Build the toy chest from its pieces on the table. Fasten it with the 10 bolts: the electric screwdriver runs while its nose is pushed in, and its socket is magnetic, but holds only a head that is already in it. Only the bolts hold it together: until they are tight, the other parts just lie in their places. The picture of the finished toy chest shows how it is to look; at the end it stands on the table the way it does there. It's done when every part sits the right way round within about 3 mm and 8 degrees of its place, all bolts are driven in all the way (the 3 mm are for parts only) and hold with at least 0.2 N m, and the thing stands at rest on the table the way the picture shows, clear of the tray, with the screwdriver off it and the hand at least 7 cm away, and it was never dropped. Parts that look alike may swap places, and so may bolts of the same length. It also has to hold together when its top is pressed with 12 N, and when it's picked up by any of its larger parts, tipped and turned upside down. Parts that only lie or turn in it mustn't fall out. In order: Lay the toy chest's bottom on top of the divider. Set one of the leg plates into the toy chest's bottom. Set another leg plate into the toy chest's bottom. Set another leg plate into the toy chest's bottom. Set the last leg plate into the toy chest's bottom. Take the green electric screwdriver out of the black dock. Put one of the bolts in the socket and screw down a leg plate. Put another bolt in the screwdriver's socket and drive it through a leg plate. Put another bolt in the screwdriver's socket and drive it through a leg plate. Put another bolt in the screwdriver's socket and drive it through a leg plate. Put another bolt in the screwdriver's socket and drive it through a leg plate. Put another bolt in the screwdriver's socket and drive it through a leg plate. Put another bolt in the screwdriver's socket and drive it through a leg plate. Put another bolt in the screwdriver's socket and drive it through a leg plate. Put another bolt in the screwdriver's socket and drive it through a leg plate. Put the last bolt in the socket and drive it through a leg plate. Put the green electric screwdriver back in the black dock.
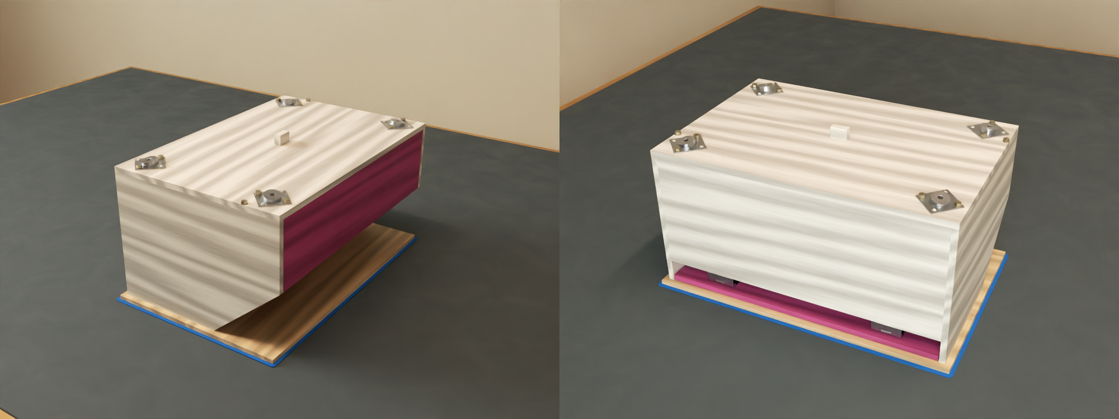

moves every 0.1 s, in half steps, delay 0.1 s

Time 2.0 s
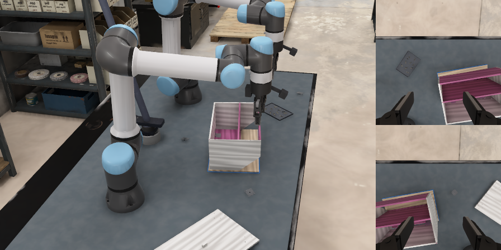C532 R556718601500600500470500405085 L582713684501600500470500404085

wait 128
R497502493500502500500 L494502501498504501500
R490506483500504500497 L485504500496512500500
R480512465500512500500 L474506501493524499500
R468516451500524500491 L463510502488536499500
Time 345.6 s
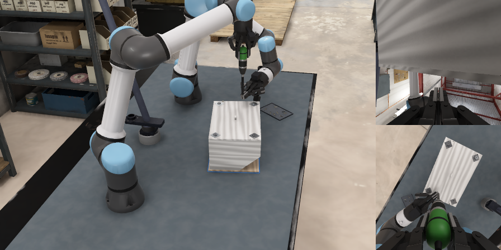C532 R549687678500600500404500471035 L550736681439511421579500439002

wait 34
L500500500500500500514
L500500500500500500507
hold
hold
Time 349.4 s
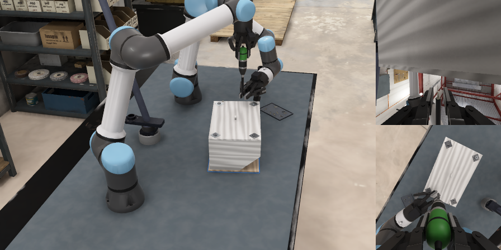C532 R549687678500600500404500471035 L550736681439511421579500439012

hold
hold
R500496500 L504500505499500498500
R500492500 L510500513499500494500
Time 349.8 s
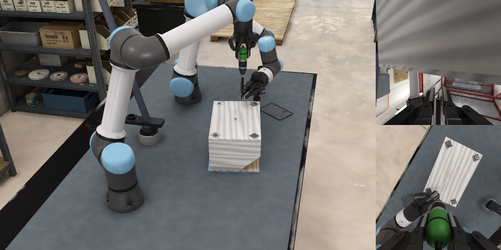C532 R549687678500600500404500471035 L551736681439511421579500439013

R500486500 L519502522501502482500
R500480500 L529504533498506468500
R500478500 L537508542499512454500
R500480500 L544514548499516441500
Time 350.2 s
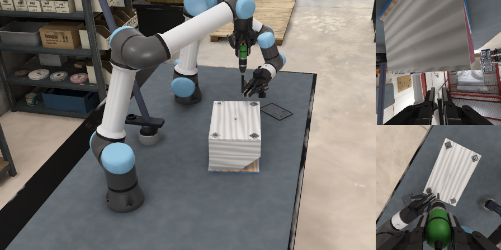C532 R549684678500600500404500471035 L557737688440524424574482436013

R500486496 L548520551498520430500
R499492487498498501500 L550526550499526428500
R500498471500494500500 L552530546500530429500
R500502453500490500500 L553532544502536428500
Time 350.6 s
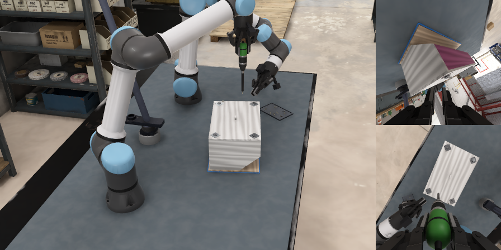C532 R549682675500600500405500469035 L568743699446552434543449425013

R502504437500484500500 L553534544504540432500
R502506424500478500500 L552538544506544433500
R501508416500476500500 L551542543508546437503
R497508413499474498500 L548544537510550440500
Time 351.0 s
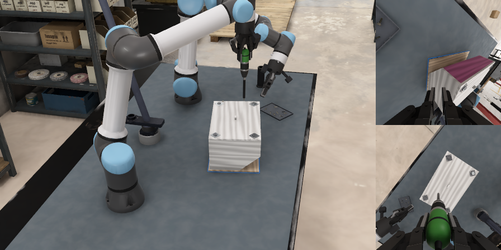C532 R549684660500600501410500456035 L579751708459577451491443419017

R498510410497474499500 L547546535513554443495
R500510410497474499500 L547546535517558446500
R500512410498474501500 L545548536519560451500
R501514411500472500500 L542552533521560455500
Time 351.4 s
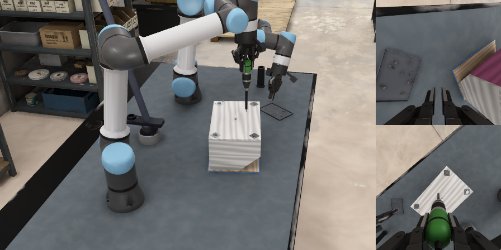C532 R549687640500600500421500438035 L589761716475593473439464429012

R503516412500474500500 L538554529524558460500
R502516415498476501500 L533554524522552468500
R500516425497478499500 L527554520519542474500
R502516437497482499500 L519548513514530483500
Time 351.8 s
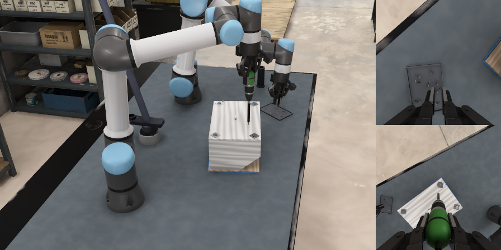C532 R549691622500600500434500425035 L597772722492599493411490455012

R501516449500486500500 L512540508510520489500
R498516463500492500500 L506528504
R498512477 L501516502
R499508487 L501506502
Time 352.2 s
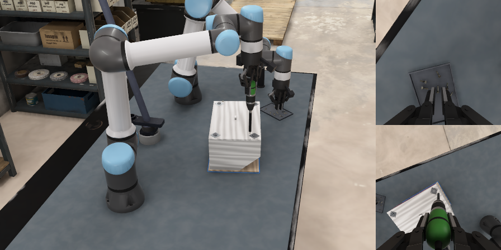C532 R549695614500600500439500420035 L599778723496600498407496462012

R500504496
hold
R500498500
hold
hold
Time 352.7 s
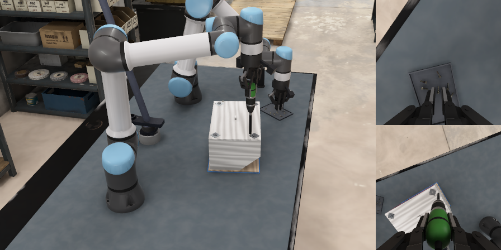C532 R549696613500600500439500421035 L599778723497600498408496462012

hold
hold
hold
hold
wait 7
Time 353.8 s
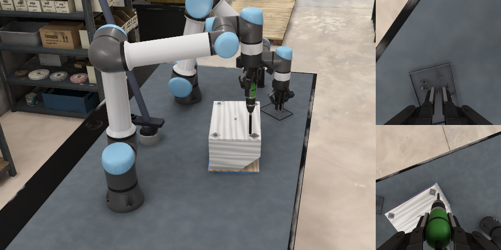C532 R549696613500600500439500421035 L599778723497600498408496462012

hold
hold
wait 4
R500500500
R501504502
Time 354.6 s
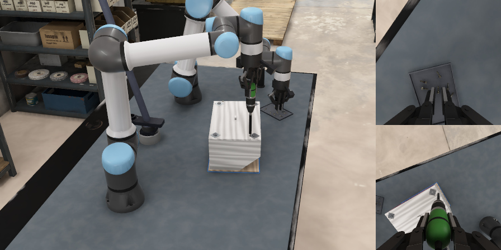C532 R549696613500600500439500421035 L599778723497600498408496462012

R503506501
R503508501
R500508500
R500506500
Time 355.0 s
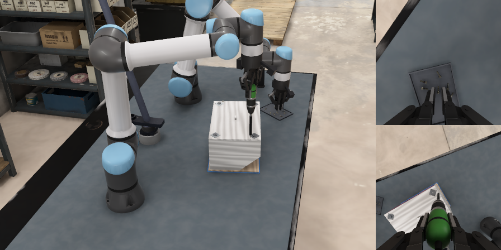C532 R549698613500600500439500421035 L599778723497600498408496462012

R500504500
R500504500
R500504500
R500504500
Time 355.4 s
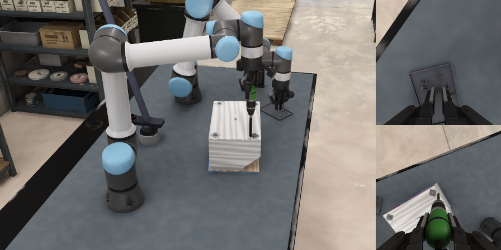C532 R549699613500600500439500421035 L599778723497600498408496462012

R500504500
R500504500
R500504500
R500504500
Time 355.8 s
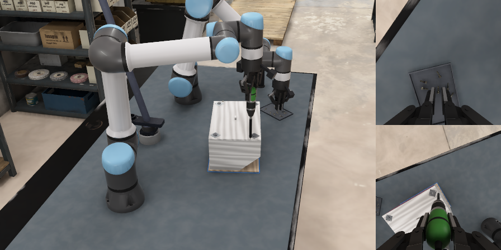C532 R549700613500600500439500421035 L599778723497600498408496462012

R500504500
R500498500
hold
hold
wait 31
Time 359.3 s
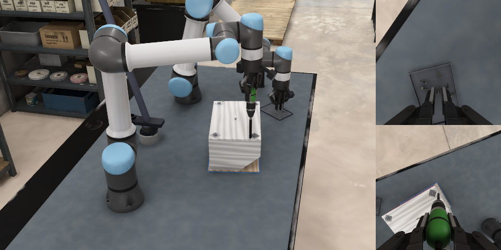C532 R549701613500600500439500421035 L599778723497600498408496462012

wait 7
R500502500
R500506500
R500510500
hold
R500508500
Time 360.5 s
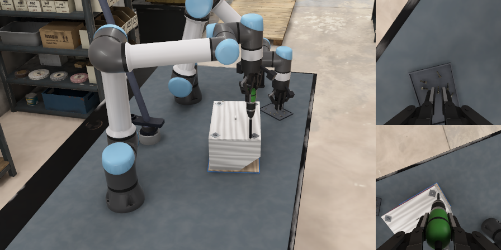C532 R549701613500600500439500421035 L599778723497600498408496462012

hold
R500508500
hold
hold
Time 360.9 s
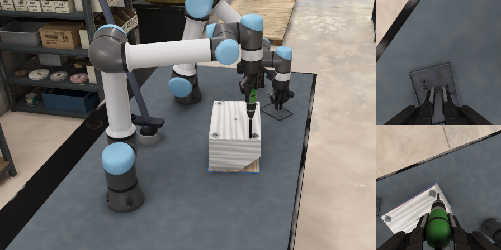C532 R549701613500600500439500421035 L599778723497600498408496462012

hold
hold
hold
R500508500
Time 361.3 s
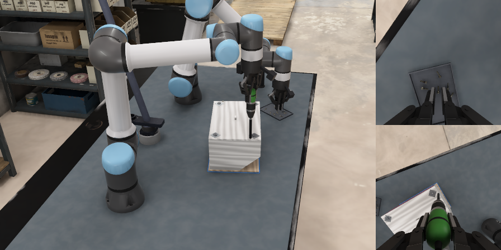C532 R549702613500600500439500421035 L599778723497600498408496462012

R500510500
hold
L500506500500502500500
L500512500
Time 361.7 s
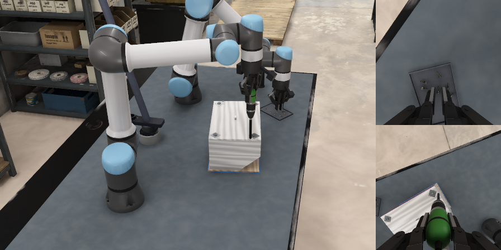C532 R549702613500600500439500421035 L599779723497600498407496463012

R500508500 L499518498500504500500
R500510500 L499520498500504500500
L498518501500504500500
L501512502
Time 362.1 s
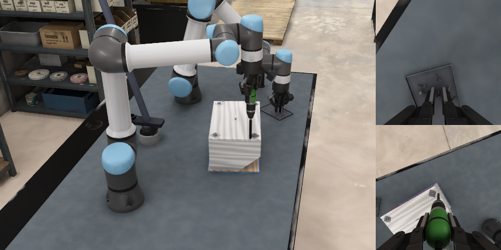C532 R549702613500600500439500421035 L599783723496600499406496465012

L501508502
hold
L498502501
R500510500 L499502498500500500496
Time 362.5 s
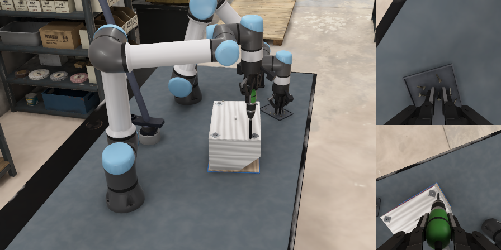C532 R549702613500600500439500421035 L599784723496600498406496465012

L500500500
L500500500
hold
hold
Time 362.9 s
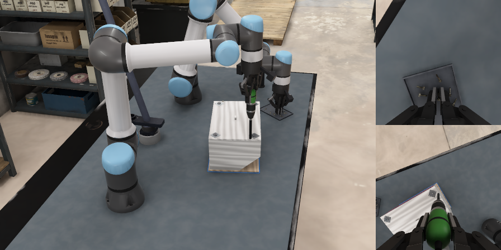C532 R549702613500600500439500421035 L599784723496600498406496465006

hold
L500502500
R500510500
L500502500
